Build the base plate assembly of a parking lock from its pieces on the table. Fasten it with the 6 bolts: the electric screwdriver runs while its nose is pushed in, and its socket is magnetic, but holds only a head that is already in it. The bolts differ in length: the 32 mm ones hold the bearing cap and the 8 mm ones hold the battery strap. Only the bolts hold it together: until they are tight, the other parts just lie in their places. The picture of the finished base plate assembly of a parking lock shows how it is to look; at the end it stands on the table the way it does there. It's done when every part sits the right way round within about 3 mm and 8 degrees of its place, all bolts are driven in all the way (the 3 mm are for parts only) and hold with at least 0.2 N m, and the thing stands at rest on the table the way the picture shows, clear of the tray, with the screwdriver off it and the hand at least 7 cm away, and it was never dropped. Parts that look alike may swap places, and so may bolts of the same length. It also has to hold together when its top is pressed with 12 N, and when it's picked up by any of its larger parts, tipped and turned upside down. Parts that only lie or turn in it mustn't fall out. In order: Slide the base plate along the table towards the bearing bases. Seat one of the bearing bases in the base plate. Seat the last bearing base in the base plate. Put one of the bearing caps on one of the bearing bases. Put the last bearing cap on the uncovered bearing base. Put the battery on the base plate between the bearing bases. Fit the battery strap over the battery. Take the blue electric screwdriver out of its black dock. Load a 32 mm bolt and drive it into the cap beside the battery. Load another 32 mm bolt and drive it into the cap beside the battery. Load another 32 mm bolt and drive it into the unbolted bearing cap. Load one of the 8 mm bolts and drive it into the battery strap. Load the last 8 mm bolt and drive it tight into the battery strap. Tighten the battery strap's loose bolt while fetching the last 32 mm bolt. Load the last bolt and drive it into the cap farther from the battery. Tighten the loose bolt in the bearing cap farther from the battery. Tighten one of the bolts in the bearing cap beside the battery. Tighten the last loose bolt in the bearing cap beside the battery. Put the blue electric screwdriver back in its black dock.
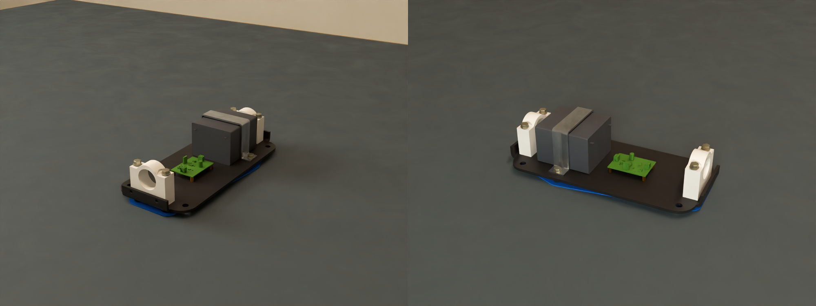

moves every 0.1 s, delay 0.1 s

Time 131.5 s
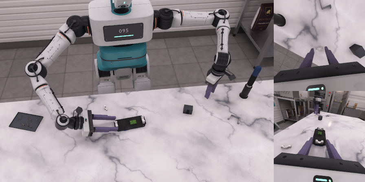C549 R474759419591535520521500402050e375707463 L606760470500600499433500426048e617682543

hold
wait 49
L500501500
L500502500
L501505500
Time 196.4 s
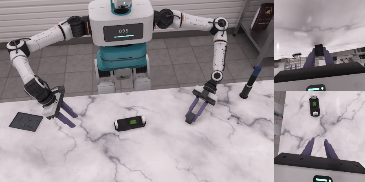C549 R426737408542591499498500400044e359681472 L571761427444550434577500436032e617691537

hold
hold
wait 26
R499501500500499500540 L500499500
R495502500499498501540 L500496500
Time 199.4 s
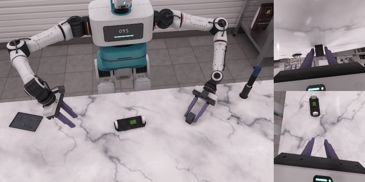C549 R426737408542591499498500400044e359681472 L571761427444550434577500436046e617691537

R489504500498495502540 L500491500
R477506500495489504540 L500483500500500499500
R465508499493483506540 L499475500500501496508
R457510499492479507523 L500471500498503489500
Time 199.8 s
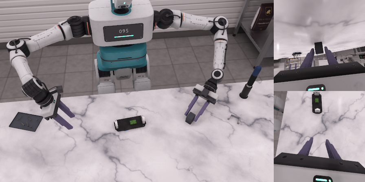C549 R419739408538592499511494401078e357682475 L571755427445551434577499436046e617688539

R455511499492478507500 L500472501496505482500
R459509500494480507500e495497507 L501478501496506477500
R465507499495482507500 L501483500497507474500e500494501
R467508499495483506500 L501486499497508472500
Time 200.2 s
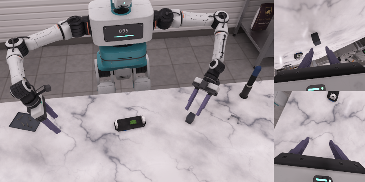C549 R400743407529596500542487410090e355682478 L571744427456562435568474431054e617683542

R461510499495480507500e497499505 L501490499497510466500
R454511499495477508500 L502491499498513460500e500502481
R451512499495475509500 L503495499500515457500
R450512499496474509500 L503499499502516457500
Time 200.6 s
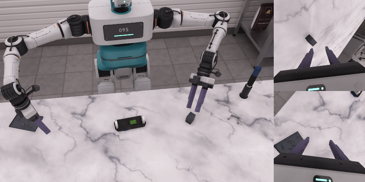C549 R382748407519598500569487429090e354683480 L571740427484576438532444423054e617685534

R451510498497474509500 L503499499505517458500e494505456
R451510499497475508500e499498501 L502501500508517458500
R456509498498477508500 L502503500511518458500e485504446
R463508498499480507500e500498499 L501507501513517459500
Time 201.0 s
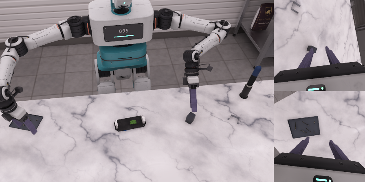C549 R361752406507600500592494462090e353683481 L572739427519580444474449418054e613686513

R475507499500486505500 L501512501515515463500
R485502498499492503500 L501513500515513468500
R493503500 L501517501511509477500
L500517500507505486500
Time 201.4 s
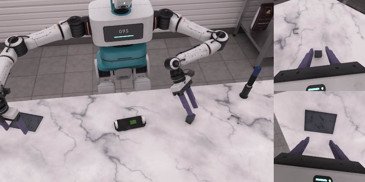C549 R351755406501600500598499480090e354683481 L573745427549573452439490421054e604689496

L500513501504502493500
L500508501
L500504500
hold
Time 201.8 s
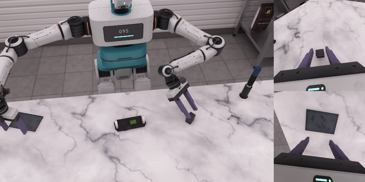C549 R351755406500600500598500479090e354683481 L573749427555570454436500423054e602691493

hold
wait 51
L500501500
L500503500
L500508501
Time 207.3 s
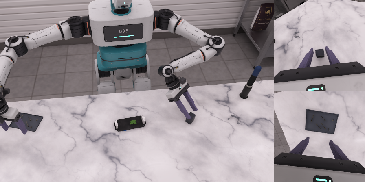C549 R351755406500600500598500479090e354683481 L573750427554570454436499423054e602691493

L500512501
L500515501500501500500
L499517500e498505499
L499516501
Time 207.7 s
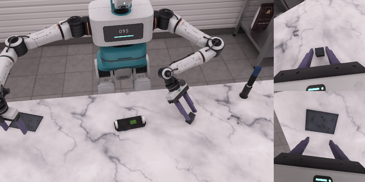C549 R351755406500600500598500479090e354683481 L573754428554570454436499423054e601693493

L499512500
L500508500
L500505500
hold
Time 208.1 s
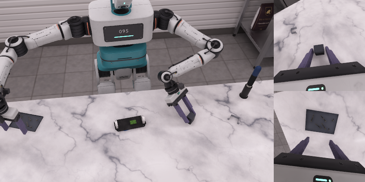C549 R351755406500600500598500479090e354683481 L573760428554570454436499424054e601695493

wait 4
L500500500500500500460
L500500500500500500460
L500500500500500500460
L500500500500500500460
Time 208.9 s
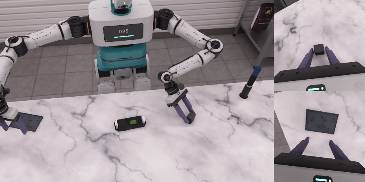C549 R351755406500600500598500479090e354683481 L573761428554570454436499424041e601696493

L500500500500500500490
L500500500500500500490
L500500500500500500490
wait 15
L500497500
L500493500
L499484500500500501500
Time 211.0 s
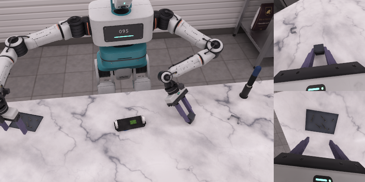C549 R351755406500600500598500479090e354683481 L573759428554571454436499424040e601695493

L496477500500499502500
L486475499500498507500
L476477498500496512500e498489494
L465481497499495518500
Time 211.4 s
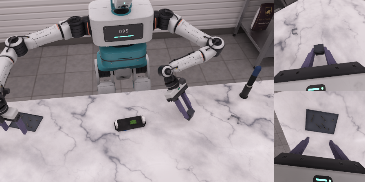C549 R351755406500600500598500479090e354683481 L568750428549575455438494422040e601692493

L456486497500493524500
L452491496501492527500
L452494495501491527500e494502493
L451497496502491527500
